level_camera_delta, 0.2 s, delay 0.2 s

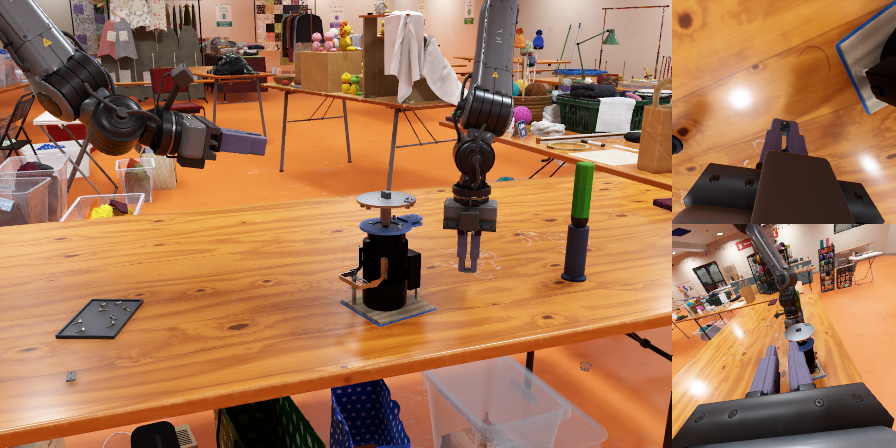R -127 170 1003, 87 20 44, 44 7 -90, 17. L 246 429 1156, 0 100 -1, -97 0 24, 11. Base. Camera 1236, 0 29 96, 100 1 0

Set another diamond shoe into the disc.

R467531479512507530500 L470416490501527500489 B500500500
